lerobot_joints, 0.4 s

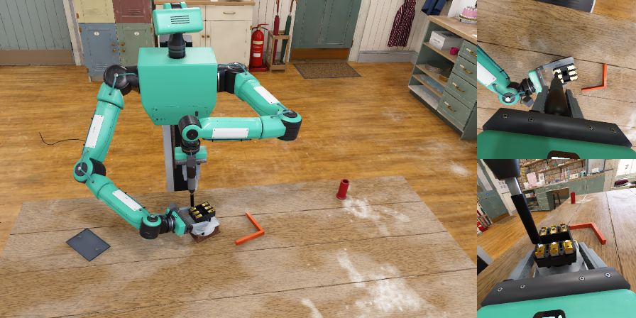R joints 43 21 -62 72 -57 72 -92, 529 45 84, -43 86 -26, 90 45 -1, 90. L joints 86 23 -82 106 -91 97 -97, 515 24 279, -1 0 -100, 1 100 0, 34. Torso joints 667. Base. Camera 1636 -33 1166, -80 16 -58, 16 99 5
{"right_j1.pos": 43.3, "right_j2.pos": 20.6, "right_j3.pos": -61.9, "right_j4.pos": 72.3, "right_j5.pos": -56.9, "right_j6.pos": 72.3, "right_j7.pos": -92.1, "right_grip.pos": 82, "left_j1.pos": 86.2, "left_j2.pos": 22.6, "left_j3.pos": -82.2, "left_j4.pos": 105.9, "left_j5.pos": -91.4, "left_j6.pos": 97.0, "left_j7.pos": -97.4, "left_grip.pos": 31, "t1.pos": 667.4, "forward.pos": 0.0, "left.pos": 0.0, "turn_left.pos": 0.0}

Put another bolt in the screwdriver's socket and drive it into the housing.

{"right_j1.pos": 43.0, "right_j2.pos": 20.1, "right_j3.pos": -62.3, "right_j4.pos": 72.9, "right_j5.pos": -57.5, "right_j6.pos": 71.2, "right_j7.pos": -91.6, "right_grip.pos": 82, "left_j1.pos": 86.2, "left_j2.pos": 22.5, "left_j3.pos": -82.2, "left_j4.pos": 105.7, "left_j5.pos": -91.4, "left_j6.pos": 97.0, "left_j7.pos": -97.4, "left_grip.pos": 23, "t1.pos": 667.6, "forward.pos": 0.0, "left.pos": 0.0, "turn_left.pos": 0.0}
